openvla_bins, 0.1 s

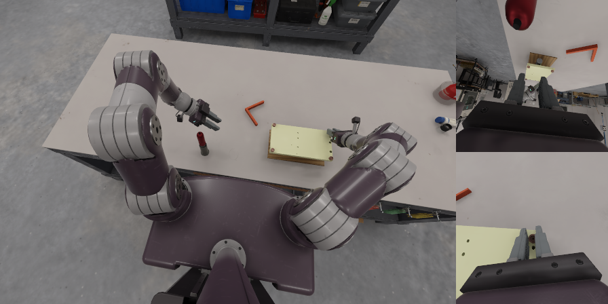R 532 -105 957, -7 -37 93, 100 -7 4, 18. L -49 -121 814, 70 39 60, 16 -90 40, 30. Base. Camera 958, 0 -40 -92

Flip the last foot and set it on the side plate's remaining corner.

128 127 129 128 128 128 1 128 128 128 128 128 128 80 128 128 128
